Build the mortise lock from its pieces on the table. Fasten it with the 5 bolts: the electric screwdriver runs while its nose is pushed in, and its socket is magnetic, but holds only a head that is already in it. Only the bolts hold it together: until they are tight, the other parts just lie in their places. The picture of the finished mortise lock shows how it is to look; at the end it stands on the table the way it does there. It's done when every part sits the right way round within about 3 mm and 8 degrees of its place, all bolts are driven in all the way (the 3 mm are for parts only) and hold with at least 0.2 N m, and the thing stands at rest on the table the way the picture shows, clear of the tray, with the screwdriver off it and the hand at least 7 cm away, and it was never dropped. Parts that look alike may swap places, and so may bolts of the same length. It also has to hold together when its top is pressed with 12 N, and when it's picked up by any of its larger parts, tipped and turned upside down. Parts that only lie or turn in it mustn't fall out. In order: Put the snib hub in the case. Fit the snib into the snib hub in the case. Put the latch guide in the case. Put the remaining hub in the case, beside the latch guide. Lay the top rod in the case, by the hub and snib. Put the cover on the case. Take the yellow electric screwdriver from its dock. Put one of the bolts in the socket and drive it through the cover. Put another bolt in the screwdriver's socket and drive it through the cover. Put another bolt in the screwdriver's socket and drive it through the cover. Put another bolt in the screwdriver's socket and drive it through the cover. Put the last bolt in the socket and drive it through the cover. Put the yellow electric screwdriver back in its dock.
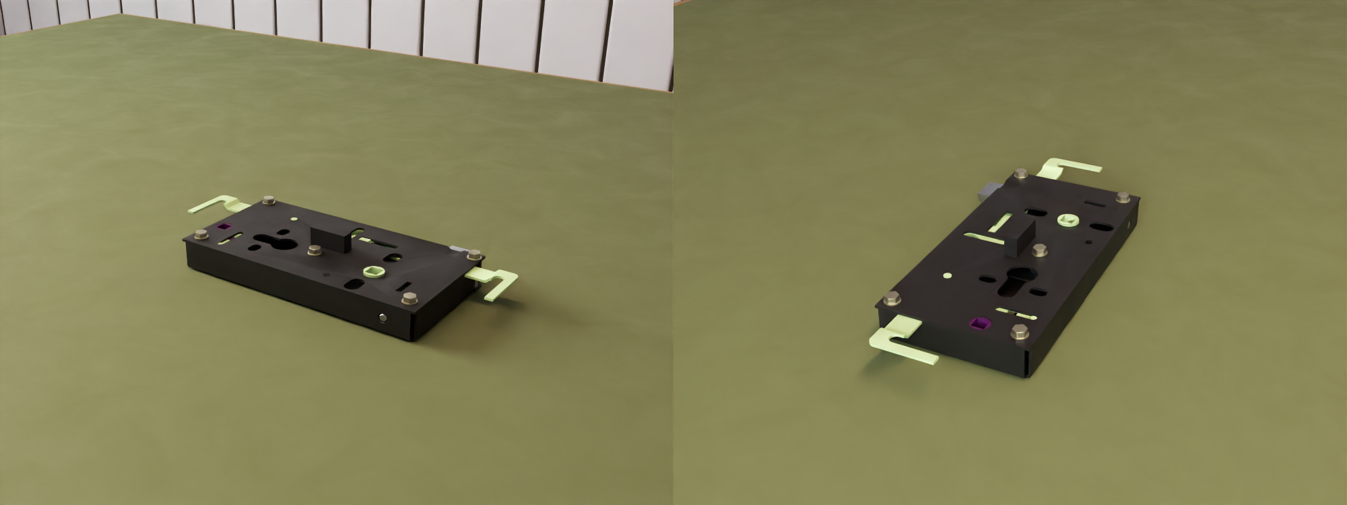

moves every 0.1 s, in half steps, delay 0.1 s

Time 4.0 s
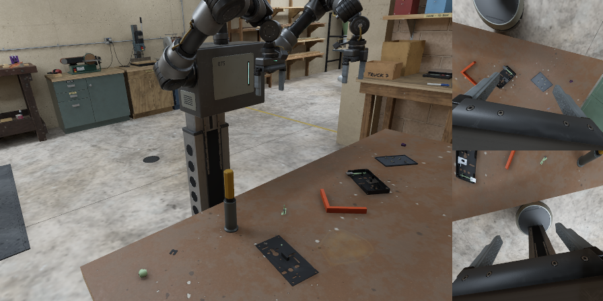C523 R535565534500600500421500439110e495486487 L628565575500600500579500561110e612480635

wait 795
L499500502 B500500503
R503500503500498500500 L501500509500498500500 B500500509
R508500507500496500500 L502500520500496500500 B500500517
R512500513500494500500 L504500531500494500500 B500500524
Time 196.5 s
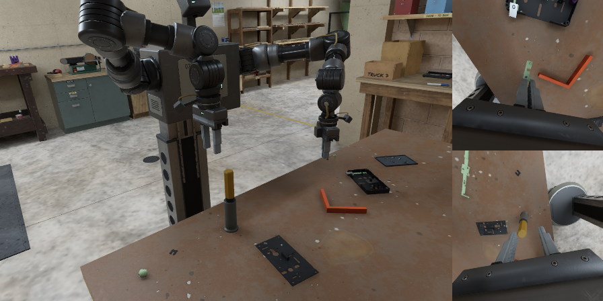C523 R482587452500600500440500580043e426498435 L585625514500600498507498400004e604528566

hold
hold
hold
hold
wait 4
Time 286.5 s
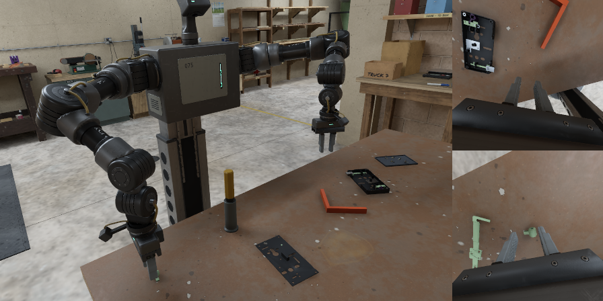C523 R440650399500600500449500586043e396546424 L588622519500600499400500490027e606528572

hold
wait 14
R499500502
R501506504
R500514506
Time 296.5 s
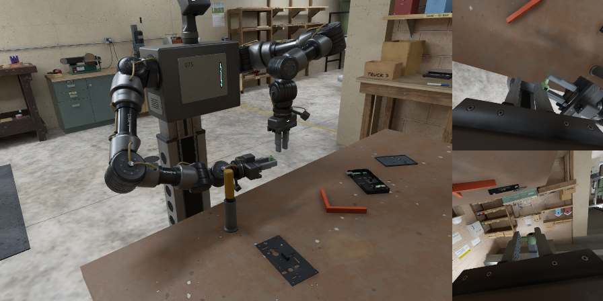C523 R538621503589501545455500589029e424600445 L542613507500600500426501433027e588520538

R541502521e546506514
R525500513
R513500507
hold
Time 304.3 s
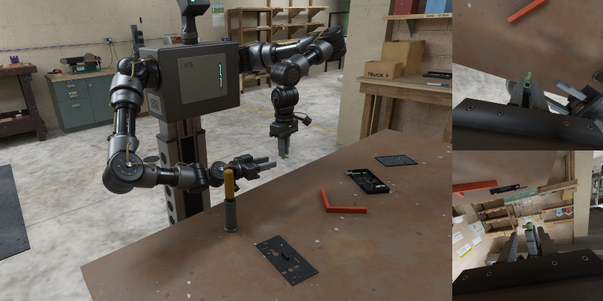C523 R530621500589507545455500589040e416596440 L547619508501600500433500426017e591524541

R414506484482500534500 L582518519500434500500
R407506482480500538500e442420460 L586520520500428500500
R397506478479500541500 L594522523500422500500
R387508477478500545500 L602524524498414499500
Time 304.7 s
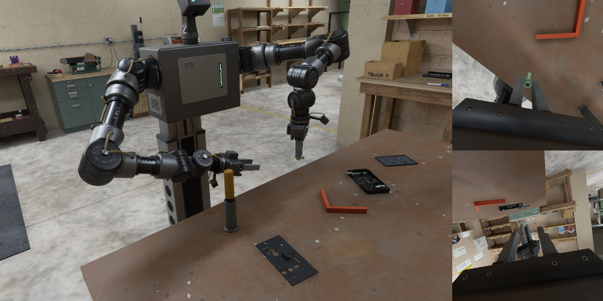C523 R512622497584535542455501589040e403581432 L564623512500600500476500403017e600528554

R381510477477498547500 L608526526498410499500
R380508474477498547500e464396470 L608524524501410498500
R381506470476500549500 L600522523501416498500e520516556
R385506465476500549500 L594520521499422497500
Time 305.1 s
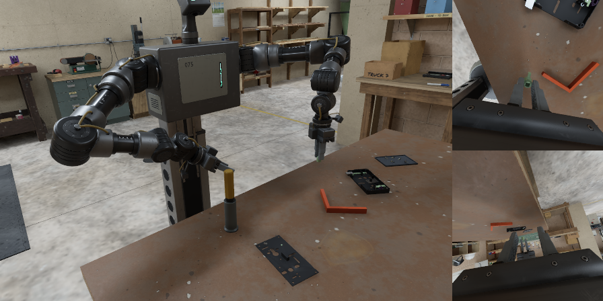C523 R488624492568565534455501589040e395562427 L585628517500600500537500407017e606533567

R399506449477500547500 L596522522498422499500
R419506431479500548500 L602524524500416500500
R439506410479500548500 L608526524500412500500e509520533
R455504395478500545500 L610526524501410498500
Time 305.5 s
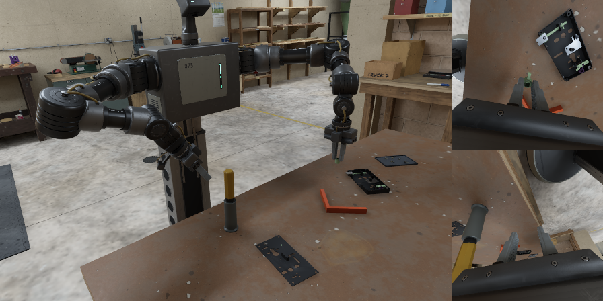C523 R470625479544587522455500589040e396542424 L606633521500600500582500443017e608538576

R460502386478500543500e541416498 L608528526499412497500
R457502387480500544500 L599528525499418497500
R459498394481500542500 L587532518498434499500
R462498404483500536500 L567538513500456500500
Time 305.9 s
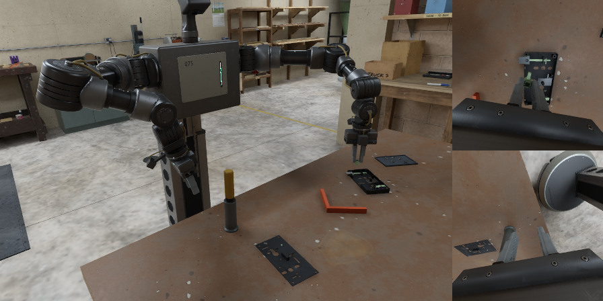C523 R462625457518598509455500589040e402528424 L626639526500600500600500497017e609543578

R461498412485500531500 L544538507501476498500
R460500422487500525500e504494501 L527530503
R466500446490500516500 L514520503
R477500470 L506512502
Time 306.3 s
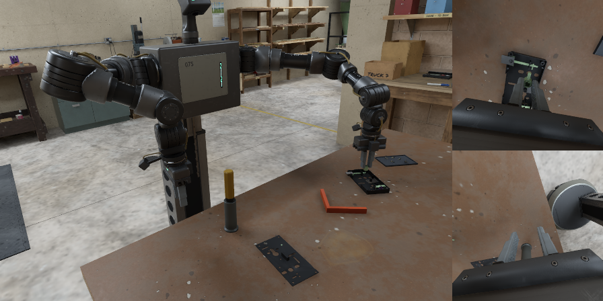C523 R455625443502600501455500589040e404526424 L633645528501600500600499508017e608547576

R491498488
L500502500
R500500500
L500500500
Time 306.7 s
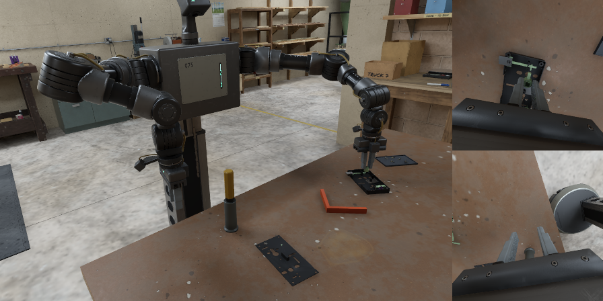C523 R453625440500600500455500589040e402526425 L633646528501600500600499507017e608548576

hold
hold
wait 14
L500502500
L501508503
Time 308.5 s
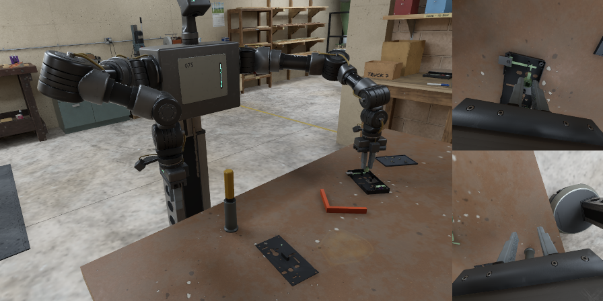C523 R453625440500600500455500589040e403526425 L633646528501600500600499507017e608548576

L501514503499498502500
L501518503e498504495
L502518501
L500516500
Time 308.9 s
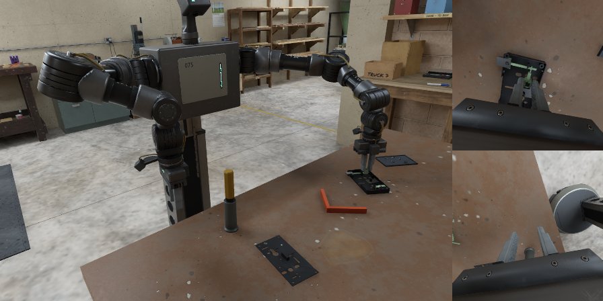C523 R453625440500600500455500589040e403526424 L634649528500600500600500508017e607550575

L500516500
L498512499
L497508501
L498506499
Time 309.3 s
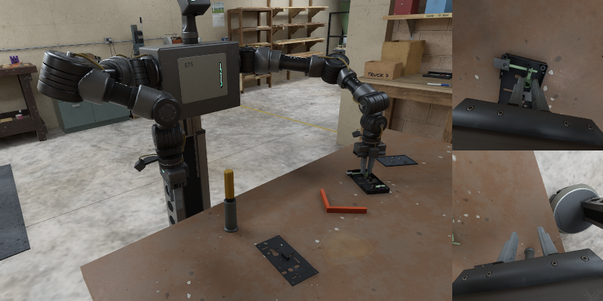C523 R453625440500600500455500589040e403526424 L633652528500600500600500508017e607551574

L500506500
L500508500
L500508500
L500506500
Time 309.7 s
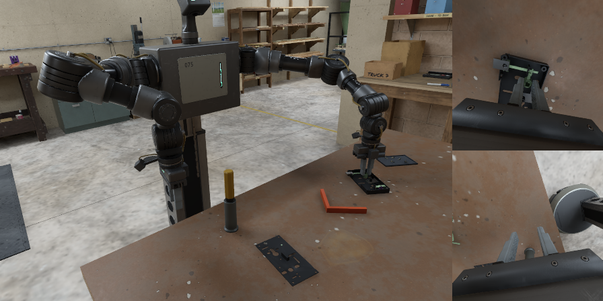C523 R453625440500600500455500589040e403526424 L633653528500600500600500508017e607552574

hold
hold
hold
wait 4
L499502502
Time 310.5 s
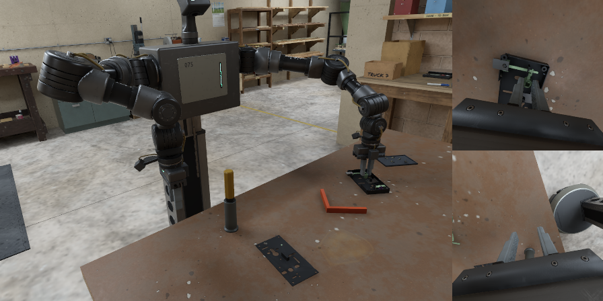C523 R453625440500600500455500589040e403526424 L633654528500600500600500508017e607553573

hold
hold
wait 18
L499500502500500500515
L499500502500500500505
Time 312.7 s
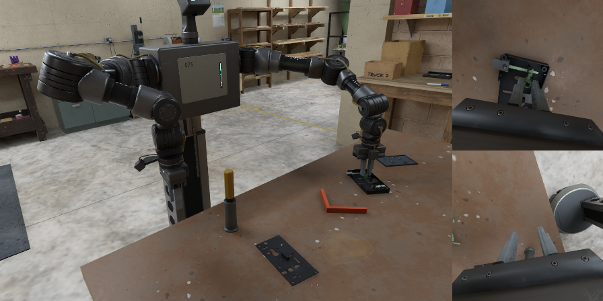C523 R453625440500600500455500589040e403526424 L633654528500600500600500508017e607553574

hold
hold
hold
hold
hold
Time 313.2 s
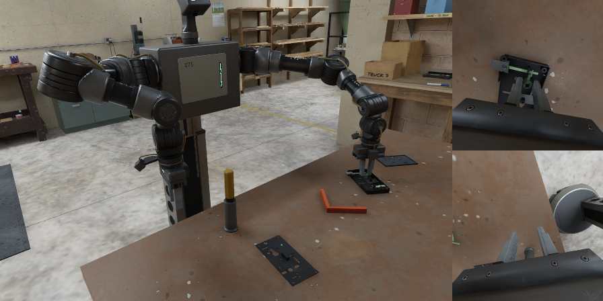C523 R453625440500600500455500589040e403526424 L633654528500600500600500508022e607553574

hold
L500496500
L500488500
L500480500
L500472500
L500464500
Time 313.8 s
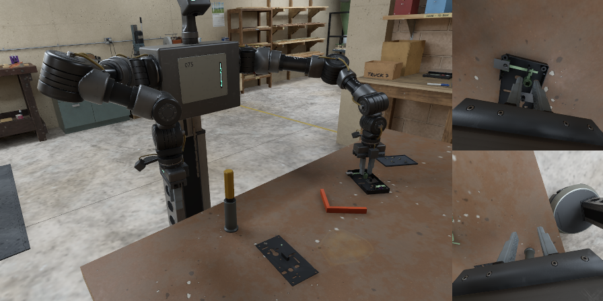C523 R453625440500600500455500589040e403526424 L633651528500600500600500508022e607550575

L500472500
hold
hold
hold
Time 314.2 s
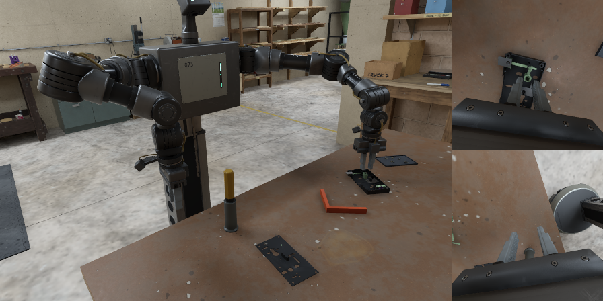C523 R453625440500600500455500589040e403526424 L633647528500600500600500508022e608548576

hold
hold
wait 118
R498500495 L498496499
R495502490500504500506 L496492499
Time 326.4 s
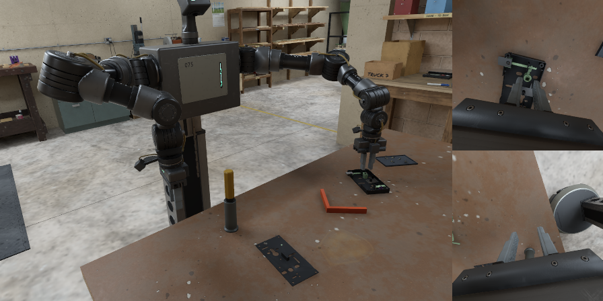C523 R453625440500600500455500589040e402526424 L633647528500600500600500508022e608548576

R485510471500510500500 L490480499
R472518448500516500500 L479468499
R459524424500524500500 L459460496
R452528409500528500500 L435458492
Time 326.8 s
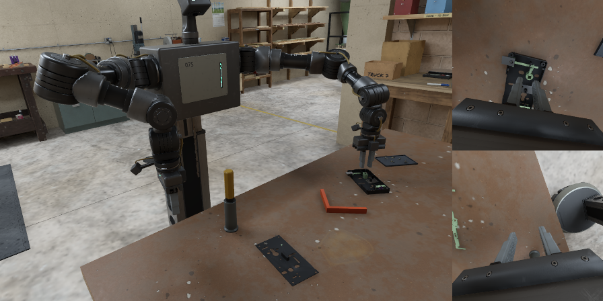C523 R450627433500600500462500593046e396529425 L631642528500600500600500508022e609545579

R449530403500530500500e449536505 L414464486
R448528403500530500500 L402470484
R444530400499532502500 L387472483
R443534393497536501500 L375472481e497484480
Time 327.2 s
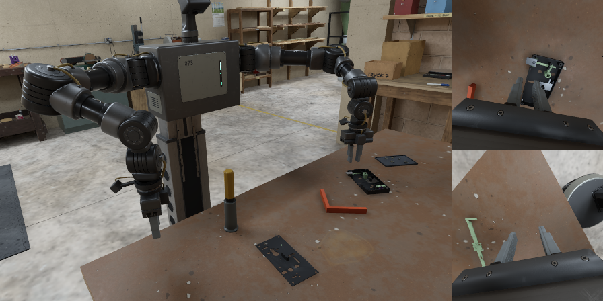C523 R439633413500600501482499598046e388535426 L613635525501600500600499508022e609542580

R443534391498536499500 L375470481e493468466
R446532396498532499500e505528498 L383472484
R449532403498530499500 L386476487e488474451
R453530407497530501500 L390476486e481464440
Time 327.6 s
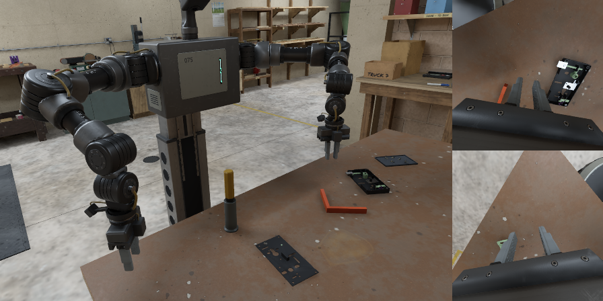C523 R428640392500600501506499600046e389540426 L588630522501600499600499508022e607537572

R459524413497526501500e541526491 L400476488
R462518423499520502500 L413482488
R474508442498512499500 L439490491
R486506467 L465498496
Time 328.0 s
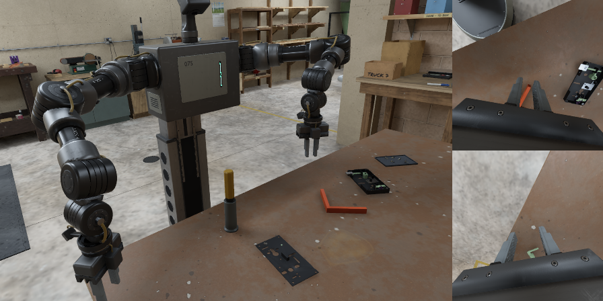C523 R420645375499600501523499597046e397545424 L569625519501600499600499508022e603532561

R496502486 L485498499
L496498501
hold
hold
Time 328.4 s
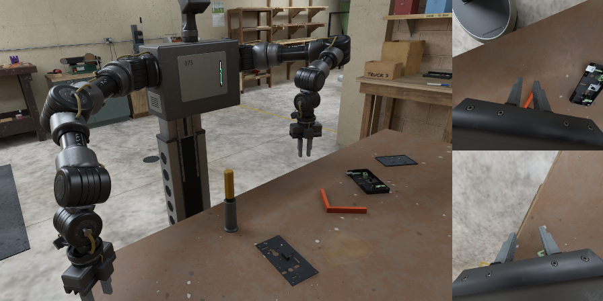C523 R419645372500600500524500597046e399546424 L566625519501600500600499508022e603532560

hold
hold
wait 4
R502498501 L501500503 B500500505
R520498497500498500500 L504500512500498500500 B500500518
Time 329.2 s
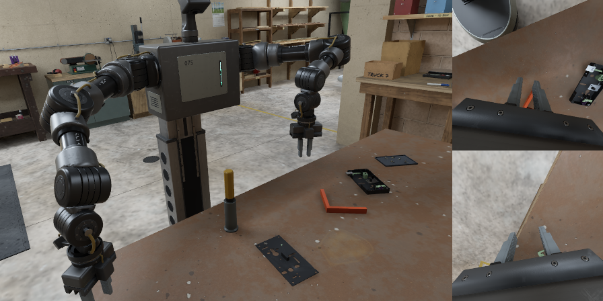C523 R419645372500600500523500597046e399546424 L567625519500600500600500508022e603532561

R556498492500492500500 L514500533500492500500 B500500536
R590498492499488502500 L522502550499488502500 B500500551
R598496499499486502500 L524504557499486502500 B500500558
R579496505499490502500 L517502548500490500500 B500500559
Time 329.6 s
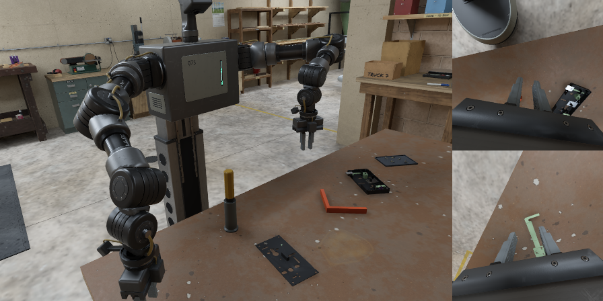C523 R454645369500600500506500600046e422547420 L574625539500600500597500526022e605532580

R535500502500494500500 B500500552
R488502498500500500500 L493496495500500500500 B500500538
R443504488501508498500 L489496464500506500500 B500500521
R414502484501512498500 L490498444502512501500
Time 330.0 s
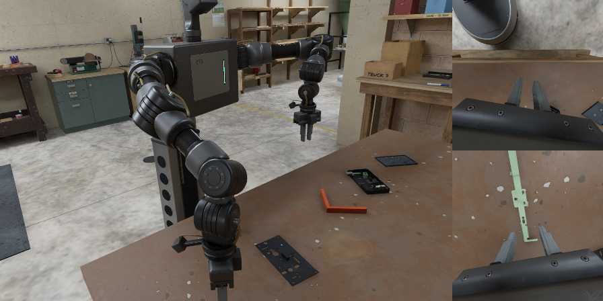C523 R487645373499600500490500600046e453548418 L578625560500600499591500541022e601532610

R406502484501514498500 L492500440502514501500
R429502490500510500500 L493500455500510500500
R458498498500506500500 L496500475498506499500
R484496503
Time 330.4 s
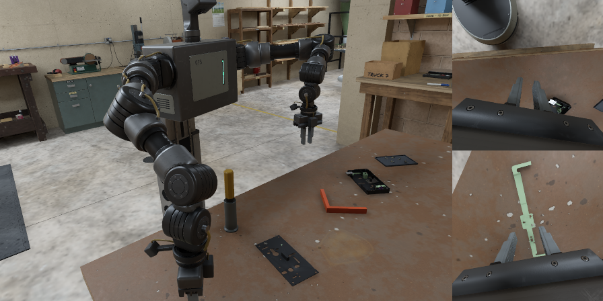C523 R472645370500600500497500600046e440547415 L576625550500600500594500534022e601533600

hold
hold
L499498497
R496500499
